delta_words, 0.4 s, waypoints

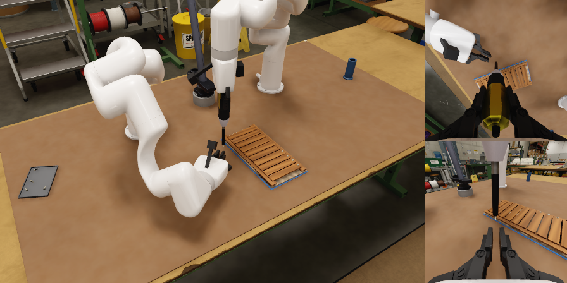R 15 804 894, 33 18 93, 94 0 -33, 11. L 31 605 942, 0 100 1, -17 -1 99, 33. Camera 900, 0 64 77, 100 1 0

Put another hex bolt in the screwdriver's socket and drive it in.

R left 11 up 6 near 24 tipleft 2 close 3 L right 36 down 3 away 15 cw 2 close 33
